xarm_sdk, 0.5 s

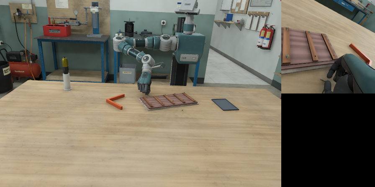R 455 -299 9, 11 12 -99, 94 -35 6, 0, tips 17 36 106, 19 58 108, 6 43 74, -10 40 66, -22 39 59. Base. Camera 1686 -368 527, -92 2 -38, 0 100 4
arm.set_servo_cartesian([455.4, -298.8, 9.1, 176.5, -8.9, 70.1])
arm.set_gripper_position(0)
arm.move_thumb(17.2, 36.1, 106.2)
arm.move_index(18.6, 57.8, 108.0)
arm.move_middle(6.4, 43.4, 74.5)
arm.move_ring(-9.7, 39.7, 65.8)
arm.move_little(-21.7, 39.2, 59.2)
base.move(0.0, 0.0, 0.0)

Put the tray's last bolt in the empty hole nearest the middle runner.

arm.set_servo_cartesian([458.0, -293.2, 0.7, 176.5, -8.9, 70.1])
arm.move_thumb(17.2, 36.2, 106.2)
arm.move_index(18.0, 57.8, 107.4)
arm.move_middle(6.3, 43.4, 73.7)
arm.move_ring(-9.8, 39.9, 65.9)
arm.move_little(-21.4, 39.4, 59.4)
base.move(0.0, -0.1, 0.0)
